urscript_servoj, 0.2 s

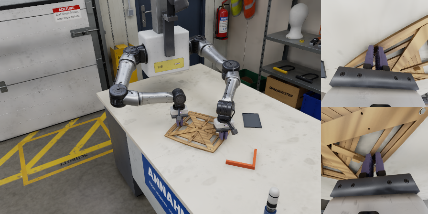R joints 74 31 -92 109 -106 85 -89, 454 -87 26, 0 0 -100, -20 -98 0, 10. L joints 81 9 -96 50 88 -79 30, 668 73 26, 0 0 -100, -20 -98 0, 10. Torso joints 230. Base. Camera 1651 -568 896, -82 26 -51, 33 94 -6
servoj([1.2904, 0.5396, -1.5982, 1.9074, -1.8547, 1.4906, -1.5523]) # right
rq_move(228) # right
servoj([1.4094, 0.1581, -1.6736, 0.8741, 1.5313, -1.3701, 0.5255]) # left
rq_move(228) # left
set_torso([0.230])
set_base([0.000, 0.000, 0.0000])

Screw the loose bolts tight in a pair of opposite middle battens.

servoj([1.2999, 0.5348, -1.6081, 1.9052, -1.8477, 1.4849, -1.6789]) # right
servoj([1.4057, 0.1595, -1.6646, 0.8682, 1.5244, -1.3733, 0.6476]) # left
set_base([0.000, 0.000, -0.0001])
